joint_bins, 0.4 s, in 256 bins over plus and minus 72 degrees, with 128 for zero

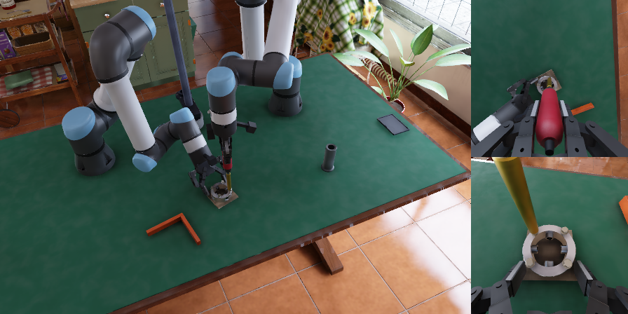R joints 42 30 139 208 108 22, 392 -36 784, 64 17 -75, 25 -97 -1, 75. L joints 35 11 98 109 90 110, 439 -3 972, 1 0 -100, 97 -26 1, 29. Camera 1264 -281 1825, -66 25 -71, 38 92 -4

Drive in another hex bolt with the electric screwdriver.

128 128 128 128 128 128 210 136 131 122 124 128 136 45
